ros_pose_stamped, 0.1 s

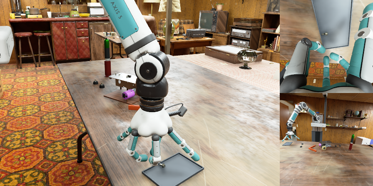R 478 -367 48, 0 0 -100, -75 -66 0, 19, tips 0 -17 132, 112 -36 130, 11 14 132, -11 14 133, -113 -36 129. Base. Camera 230 -858 437, 38 86 -35, 92 -40 0
pose: {position: {x: 0.4782, y: -0.3666, z: 0.0481}, orientation: {x: 0.910, y: -0.414, z: 0.000, w: 0.001}}
gripper: {position: 0.0192}
thumb: {thumb_x: 0.0000, thumb_y: -0.0174, thumb_z: 0.1323}
index: {index_x: 0.1125, index_y: -0.0365, index_z: 0.1295}
middle: {middle_x: 0.0106, middle_y: 0.0142, middle_z: 0.1324}
ring: {ring_x: -0.0106, ring_y: 0.0142, ring_z: 0.1326}
little: {little_x: -0.1129, little_y: -0.0364, little_z: 0.1292}
base: {forward: 0.0000, left: 0.0000, turn_left: 0.000}

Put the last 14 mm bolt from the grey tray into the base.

pose: {position: {x: 0.4858, y: -0.3664, z: 0.0436}, orientation: {x: 0.907, y: -0.422, z: 0.000, w: 0.001}}
gripper: {position: 0.0193}
thumb: {thumb_x: 0.0000, thumb_y: -0.0169, thumb_z: 0.1323}
index: {index_x: 0.1119, index_y: -0.0360, index_z: 0.1294}
middle: {middle_x: 0.0110, middle_y: 0.0140, middle_z: 0.1324}
ring: {ring_x: -0.0108, ring_y: 0.0143, ring_z: 0.1330}
little: {little_x: -0.1120, little_y: -0.0363, little_z: 0.1298}
